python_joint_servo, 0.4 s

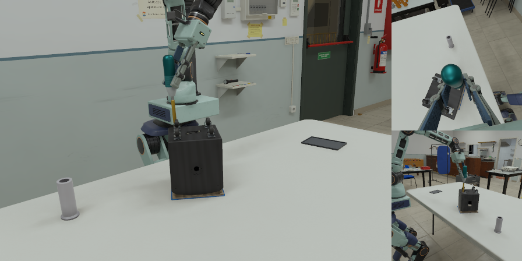R joints 45 16 29 93 139 -69 -93, 461 -310 1083, -2 -52 -85, -100 0 2, 34. Torso joints 278. Base. Camera 1321 -838 1216, -79 55 -28, 59 81 -5
arm.servo_j([0.777, 0.277, 0.513, 1.628, 2.420, -1.210, -1.622])
arm.gripper.move(0.034)
torso.move(0.278)
base.move(0.000, 0.000, 0.000)

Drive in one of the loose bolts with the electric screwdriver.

arm.servo_j([0.775, 0.278, 0.513, 1.632, 2.418, -1.207, -1.617])
arm.gripper.move(0.025)
